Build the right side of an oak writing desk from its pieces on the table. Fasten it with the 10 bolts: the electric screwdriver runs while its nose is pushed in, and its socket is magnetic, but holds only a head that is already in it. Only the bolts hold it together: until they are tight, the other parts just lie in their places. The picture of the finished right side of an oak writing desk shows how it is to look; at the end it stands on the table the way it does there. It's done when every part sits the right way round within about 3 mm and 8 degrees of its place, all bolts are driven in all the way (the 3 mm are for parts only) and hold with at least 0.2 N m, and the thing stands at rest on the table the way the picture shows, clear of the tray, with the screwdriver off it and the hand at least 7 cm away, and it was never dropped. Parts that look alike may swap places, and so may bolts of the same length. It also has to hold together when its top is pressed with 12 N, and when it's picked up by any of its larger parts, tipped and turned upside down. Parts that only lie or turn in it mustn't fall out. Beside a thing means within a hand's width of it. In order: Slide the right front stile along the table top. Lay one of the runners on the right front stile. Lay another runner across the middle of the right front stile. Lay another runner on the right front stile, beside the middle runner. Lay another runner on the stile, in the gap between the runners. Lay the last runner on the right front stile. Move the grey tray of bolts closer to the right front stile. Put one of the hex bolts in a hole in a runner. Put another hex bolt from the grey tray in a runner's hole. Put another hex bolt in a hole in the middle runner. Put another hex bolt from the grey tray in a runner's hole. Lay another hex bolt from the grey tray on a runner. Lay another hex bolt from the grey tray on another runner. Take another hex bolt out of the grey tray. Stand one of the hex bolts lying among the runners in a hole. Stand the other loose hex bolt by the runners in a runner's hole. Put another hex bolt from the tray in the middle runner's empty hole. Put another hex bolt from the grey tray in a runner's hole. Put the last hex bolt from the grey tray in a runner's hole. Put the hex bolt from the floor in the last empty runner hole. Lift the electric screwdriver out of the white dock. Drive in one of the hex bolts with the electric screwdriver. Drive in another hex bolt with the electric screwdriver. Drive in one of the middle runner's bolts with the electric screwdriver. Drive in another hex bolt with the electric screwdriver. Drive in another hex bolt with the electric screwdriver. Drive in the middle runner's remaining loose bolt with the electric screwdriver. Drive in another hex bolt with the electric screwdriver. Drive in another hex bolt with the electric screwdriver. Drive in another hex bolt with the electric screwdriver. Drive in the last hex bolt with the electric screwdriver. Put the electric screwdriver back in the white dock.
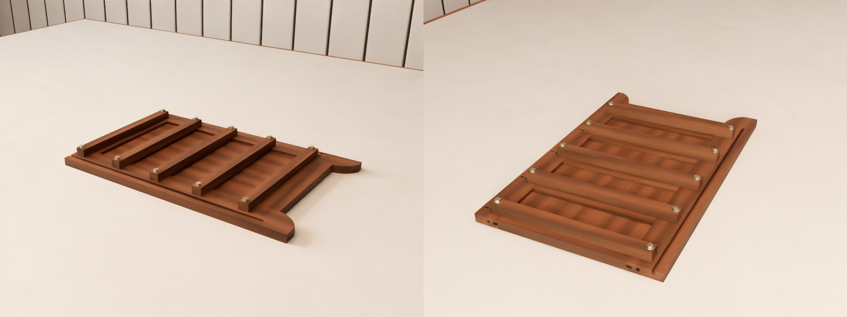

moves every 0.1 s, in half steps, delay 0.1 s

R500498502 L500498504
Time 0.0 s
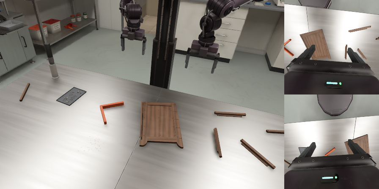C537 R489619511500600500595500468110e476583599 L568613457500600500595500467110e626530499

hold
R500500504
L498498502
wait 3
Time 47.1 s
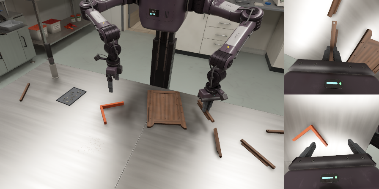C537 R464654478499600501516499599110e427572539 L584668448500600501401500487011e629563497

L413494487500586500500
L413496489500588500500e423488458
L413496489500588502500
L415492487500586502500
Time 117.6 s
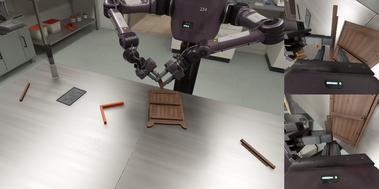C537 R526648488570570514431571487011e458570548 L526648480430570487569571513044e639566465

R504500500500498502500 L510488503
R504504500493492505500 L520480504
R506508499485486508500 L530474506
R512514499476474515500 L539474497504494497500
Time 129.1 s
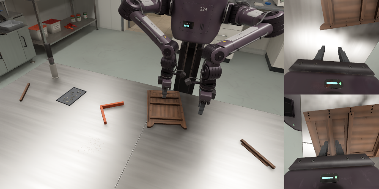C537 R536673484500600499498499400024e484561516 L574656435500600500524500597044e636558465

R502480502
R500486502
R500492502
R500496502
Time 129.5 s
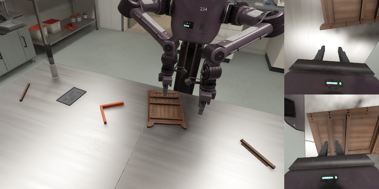C537 R536668484500600499498499400024e483558517 L574656435500600500524500597044e636558465

hold
hold
hold
B500503500
B502513500
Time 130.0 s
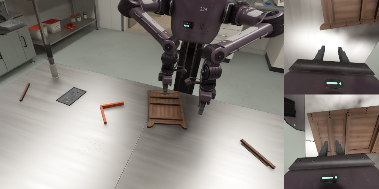C537 R536668484500600499498499400024e483558517 L574656435500600500524500597044e636558465

B505526500
B507539500
B508548501
B508552501
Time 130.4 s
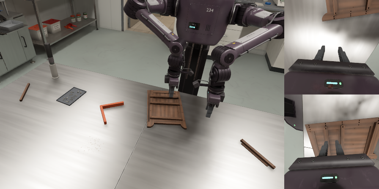C537 R547668478500600499498499400024e492558512 L585656429501600500524500597044e645558460

B508551500
B507545500
B506534500
B504520500
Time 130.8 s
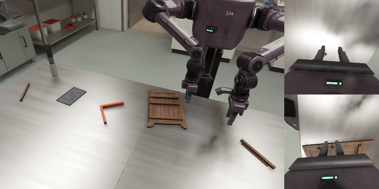C537 R568668467500600499498499400024e512558501 L606656418500600500524500597044e665558450

hold
hold
hold
hold
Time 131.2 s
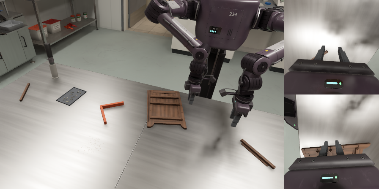C537 R569668466500600499498499400024e516558499 L607656417500600500524500597044e669558447

hold
hold
hold
hold
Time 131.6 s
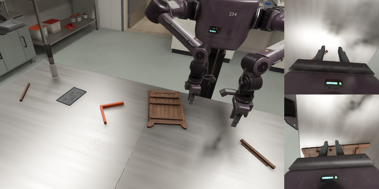C537 R570668465500600499498499400024e516558499 L608656416500600500524500597044e669558447

hold
hold
hold
hold
hold
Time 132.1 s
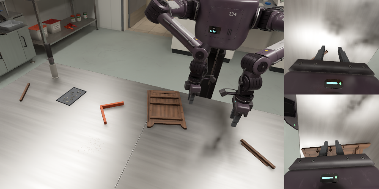C537 R570668466500600499498499400024e516558499 L608656417500600500524500597044e669558447

hold
L500498502500500500506
L504500500500492500500
L507500495500482500500
L512502487500466500500
L518502482500448500500
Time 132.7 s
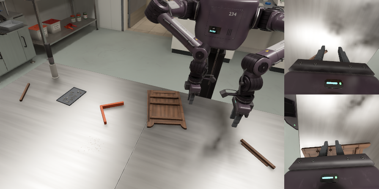C537 R569668466500600499498499400024e516558499 L608656416500600500517500598044e670559447

L525506475500430500500
L528508467498418500500
L530508465498412500500
L532508468500412500500e502510500
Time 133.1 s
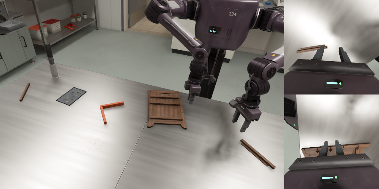C537 R570668466500600499498499400024e516558499 L613658410500600500467500595050e672563447

L532508468500412500500
L529504465498412500500
L529506465498410500500e494518497
L530510467500410500500e488508499
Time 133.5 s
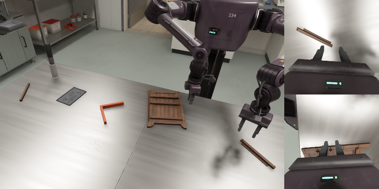C537 R570668466500600499498499400024e516559499 L620660402500600500415500553050e674566447

L530510469500412500500
L530510469500414500500
L528506473498424500500
L523504479498436500500
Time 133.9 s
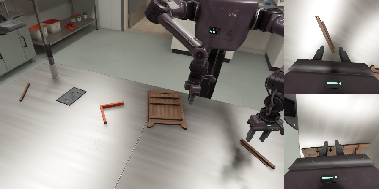C537 R570668465500600499498499400024e516558499 L626662394500600501401500488050e673569447

L514502486500454500500
L509502493500474500500
L504500499500488500500
hold
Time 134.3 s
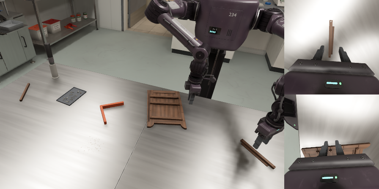C537 R570668465500600499498499400024e516558499 L630663390500600501412500453050e673572447

L500496502
hold
hold
hold
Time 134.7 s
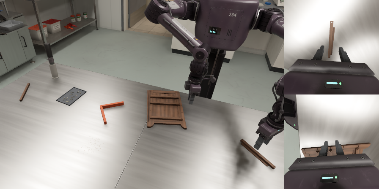C537 R570668466500600499498499400024e516558499 L630663390500600501412500452050e673572447

hold
hold
L500498504
hold
hold
hold
hold
hold
hold
hold
hold
hold
hold
L500498504
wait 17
L500500504500500500488
L501506504
L503514504
L505526505498500498500
